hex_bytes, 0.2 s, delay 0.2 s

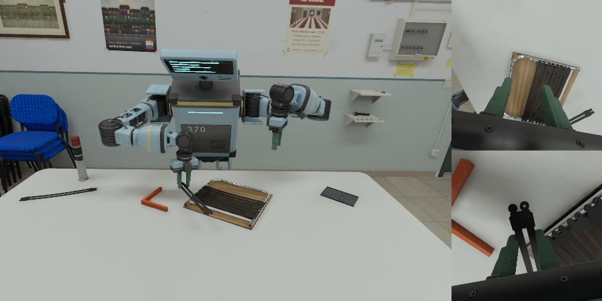R -173 582 1002, -5 100 -8, 86 9 51, 27. L 215 379 989, 0 100 0, -44 0 -90, 44. Base. Camera 654, 1 38 92, 100 -2 0

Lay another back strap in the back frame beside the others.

7DFA3D7AF8318035E1D788008008008008008009A9800800800
